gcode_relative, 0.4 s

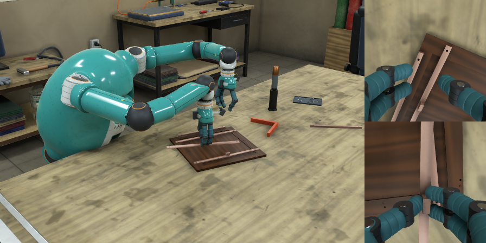R 535 -68 90, 0 0 -100, 63 -78 0, 1, tips 0 -9 145, 12 8 146, -12 9 146. L 540 232 123, 0 0 -100, 89 -46 -1, 28, tips 0 23 145, 12 -22 147, -12 -22 146. Base. Camera 970 -1424 813, -33 85 -41, 93 36 -1

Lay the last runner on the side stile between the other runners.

T1 G91 G1 X10.4 Y77.1 Z-8.6 A-0.3 B-0.1 C2.4 S0.0
